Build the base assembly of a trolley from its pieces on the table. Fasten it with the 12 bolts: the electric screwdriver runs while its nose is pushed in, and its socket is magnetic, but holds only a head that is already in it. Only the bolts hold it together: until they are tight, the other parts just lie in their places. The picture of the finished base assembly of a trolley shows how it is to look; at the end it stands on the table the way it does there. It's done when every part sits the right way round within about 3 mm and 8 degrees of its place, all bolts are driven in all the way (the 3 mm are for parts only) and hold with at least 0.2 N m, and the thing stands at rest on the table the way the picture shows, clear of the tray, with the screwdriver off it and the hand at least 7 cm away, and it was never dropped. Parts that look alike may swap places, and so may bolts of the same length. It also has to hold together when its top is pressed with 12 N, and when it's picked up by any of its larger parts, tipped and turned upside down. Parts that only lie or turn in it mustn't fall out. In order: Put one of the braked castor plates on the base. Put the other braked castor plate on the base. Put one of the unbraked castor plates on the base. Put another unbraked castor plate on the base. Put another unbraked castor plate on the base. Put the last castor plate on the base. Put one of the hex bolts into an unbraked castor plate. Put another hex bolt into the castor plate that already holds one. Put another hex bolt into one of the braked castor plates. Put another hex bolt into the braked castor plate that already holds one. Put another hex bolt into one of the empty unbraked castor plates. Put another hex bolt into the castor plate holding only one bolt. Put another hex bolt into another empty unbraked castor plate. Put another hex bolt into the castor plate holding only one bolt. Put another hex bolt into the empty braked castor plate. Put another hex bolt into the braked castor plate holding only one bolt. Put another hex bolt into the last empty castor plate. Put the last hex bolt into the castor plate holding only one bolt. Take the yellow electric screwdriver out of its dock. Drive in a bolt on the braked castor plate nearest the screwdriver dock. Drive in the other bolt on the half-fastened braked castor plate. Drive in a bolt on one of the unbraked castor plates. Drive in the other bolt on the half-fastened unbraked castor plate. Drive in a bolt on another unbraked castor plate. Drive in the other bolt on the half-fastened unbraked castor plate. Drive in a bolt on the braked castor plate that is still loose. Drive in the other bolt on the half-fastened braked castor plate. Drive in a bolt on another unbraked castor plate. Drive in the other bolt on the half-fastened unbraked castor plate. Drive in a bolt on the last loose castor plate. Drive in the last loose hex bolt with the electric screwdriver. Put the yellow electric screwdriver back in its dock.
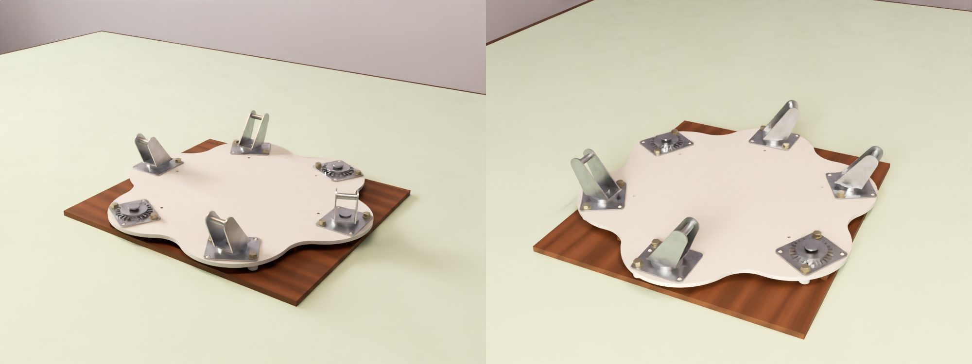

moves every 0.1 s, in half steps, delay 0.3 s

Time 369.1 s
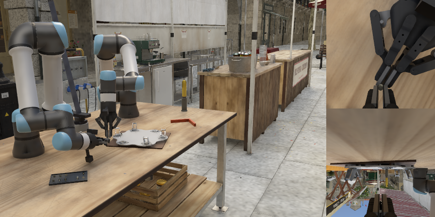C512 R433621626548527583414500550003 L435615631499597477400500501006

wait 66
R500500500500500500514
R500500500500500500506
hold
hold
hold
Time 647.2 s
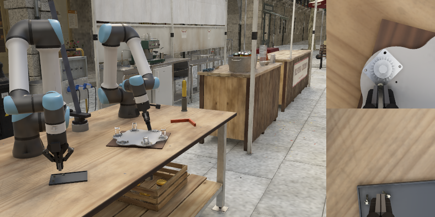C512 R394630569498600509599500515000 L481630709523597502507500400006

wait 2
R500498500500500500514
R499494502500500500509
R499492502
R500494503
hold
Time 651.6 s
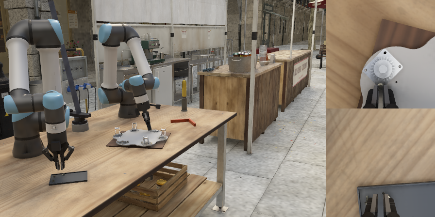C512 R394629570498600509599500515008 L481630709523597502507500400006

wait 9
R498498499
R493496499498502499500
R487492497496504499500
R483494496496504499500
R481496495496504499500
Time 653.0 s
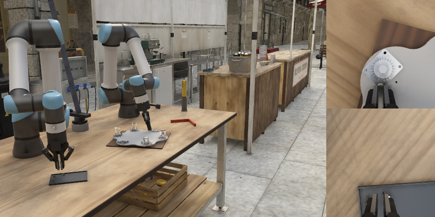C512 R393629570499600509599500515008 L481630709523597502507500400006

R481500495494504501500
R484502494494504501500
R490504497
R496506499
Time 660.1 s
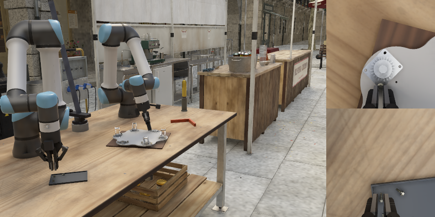C512 R388629568500600503599500510008 L481630709523597502507500400006

hold
hold
hold
hold
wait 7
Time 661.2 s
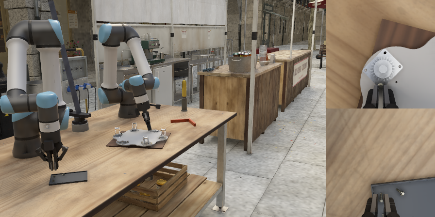C512 R388629568500600503599500510008 L481630709523597502507500400006

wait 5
R500504500503502500500
R500508500503504500500
R502512501504506501500
R502516501507508501500
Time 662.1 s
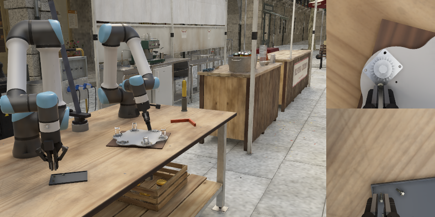C512 R388629568500600504600500510008 L481630709523597502507500400006

R501516498506506499500
R501514498503504500500
R500512500
R502510501
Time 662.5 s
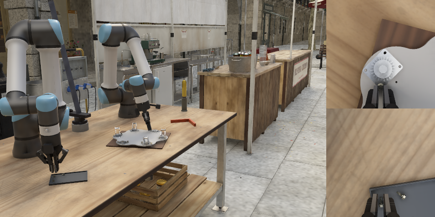C512 R388632568500600508600500505008 L481630709523597502507500400006

R504506498
R504502495
R505502494
R506502492
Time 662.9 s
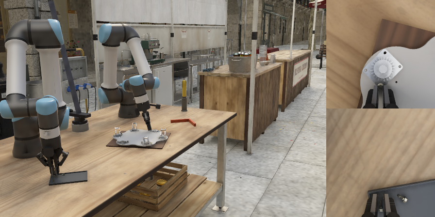C512 R388634568500600509600500504008 L481630709523597502507500400006

R505500494
R505500497
R503502500
R500504503
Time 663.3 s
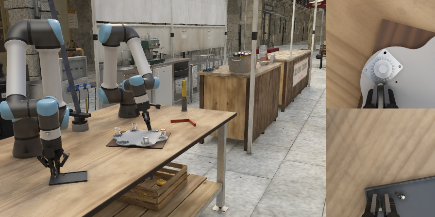C512 R389635567500600509600500504008 L481630709523597502507500400006

R501506506
R501506506
hold
hold
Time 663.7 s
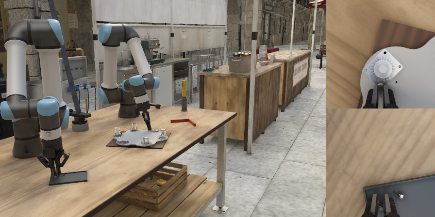C512 R390635567500600508600500504009 L481630709523597502507500400006

hold
hold
hold
hold
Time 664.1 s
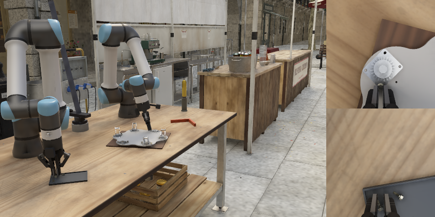C512 R390635567500600508600500504008 L481630709523597502507500400006

hold
R500504503
R500502503
R502500501
R500500500
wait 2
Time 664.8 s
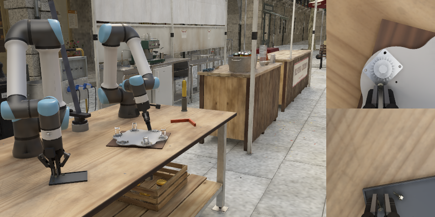C512 R390635567500600508600500504008 L481630709523597502507500400006

hold
hold
hold
hold
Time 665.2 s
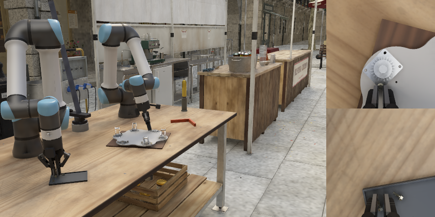C512 R390635567500600508600500504008 L481630709523597502507500400006

hold
hold
hold
hold
hold
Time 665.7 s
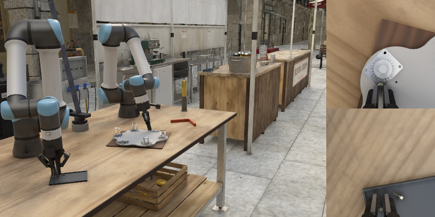C512 R390635567500600508600500504008 L481630709523597502507500400006

hold
hold
hold
R500498500
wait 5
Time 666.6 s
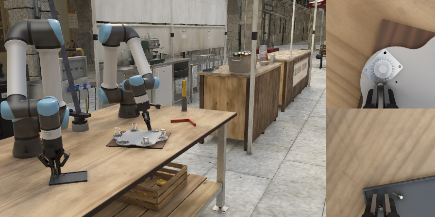C512 R390634567500600508600500504008 L481630709523597502507500400006

hold
hold
hold
hold
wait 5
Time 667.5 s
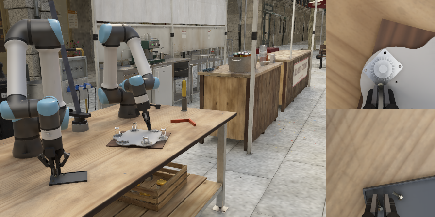C512 R390634567500600508600500504008 L481630709523597502507500400006

hold
hold
hold
hold
hold
R500502500
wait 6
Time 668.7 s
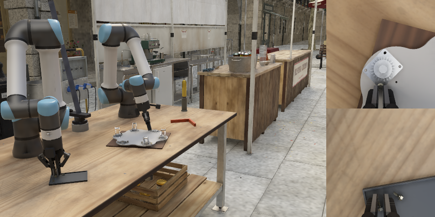C512 R390635567500600508600500504008 L481630709523597502507500400006

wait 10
R500498500
hold
hold
hold
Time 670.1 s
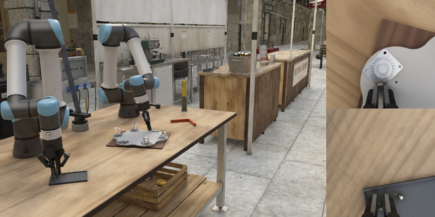C512 R390635567500600508600500504008 L481630709523597502507500400006

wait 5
R500498500
R500494500
R500494500
R500496500500500500503
hold
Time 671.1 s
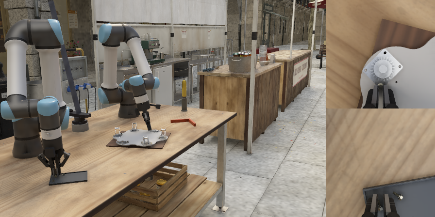C512 R390634567500600509600500504008 L481630709523597502507500400006

hold
hold
hold
R499498502
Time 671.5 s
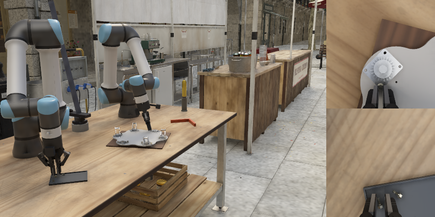C512 R390633567500600508600500504011 L481630709523597502507500400006

R499496502
R500490500
R502482501
R501480498
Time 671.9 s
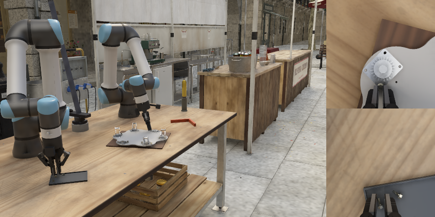C512 R390633567500600508600500504011 L481630709523597502507500400006

R501486498
R501492498
hold
hold
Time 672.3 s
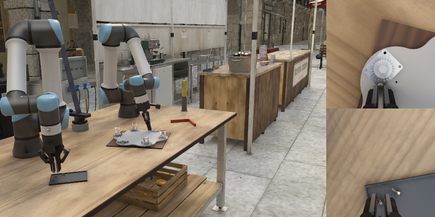C512 R390630567500600508600500504011 L481630709523597502507500400006

hold
hold
hold
hold
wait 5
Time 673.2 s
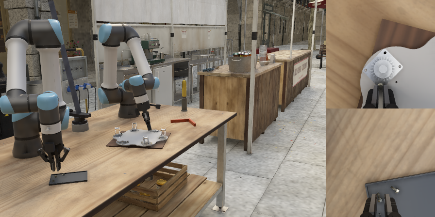C512 R390629567500600508600500504011 L481630709523597502507500400006

hold
hold
hold
hold
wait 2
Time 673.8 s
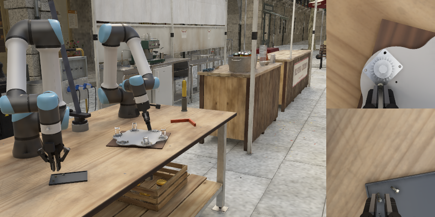C512 R390629567500600508600500504011 L481630709523597502507500400006

hold
hold
hold
hold
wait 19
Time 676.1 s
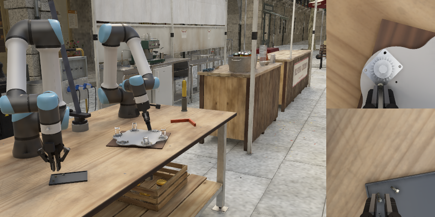C512 R390629567500600508600500504011 L481630709523597502507500400006

hold
hold
hold
hold
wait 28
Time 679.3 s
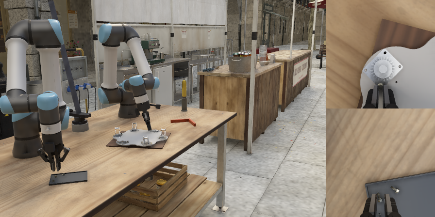C512 R390629567500600508600500504011 L481630709523597502507500400006

hold
hold
hold
hold
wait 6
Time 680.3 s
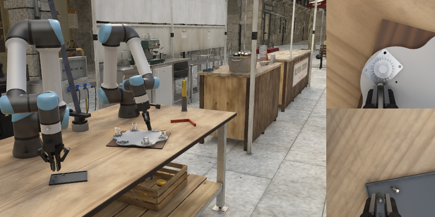C512 R390629567500600508600500504011 L481630709523597502507500400006

hold
hold
hold
hold
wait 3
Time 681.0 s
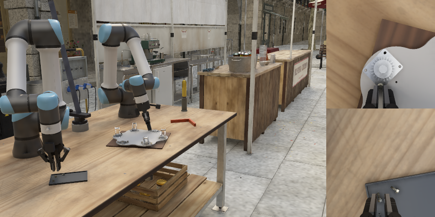C512 R390629567500600508600500504011 L481630709523597502507500400006

hold
hold
hold
hold
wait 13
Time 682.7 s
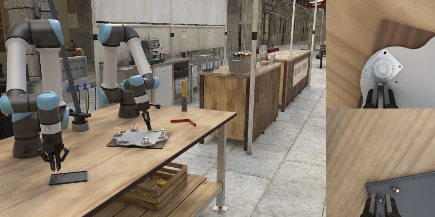C512 R390629567500600508600500504011 L481630709523597502507500400006

hold
hold
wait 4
R500500500500506500503
R500500500502516501500
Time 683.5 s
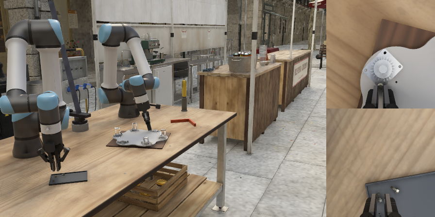C512 R390629567500600508600500504011 L481630709523597502507500400006

R500500500500530503494
R500500500499548504500
R500498500499566507500
R498498499499578507500
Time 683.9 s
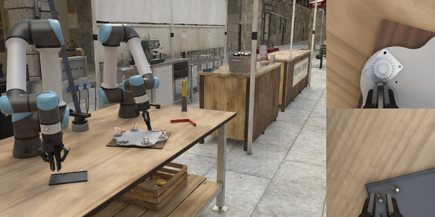C512 R390629567500600509600501495014 L481630709523597502507500400006

R498498499499584507500
R500498500499588507500
R500498500498586509500
R497498500499586510500
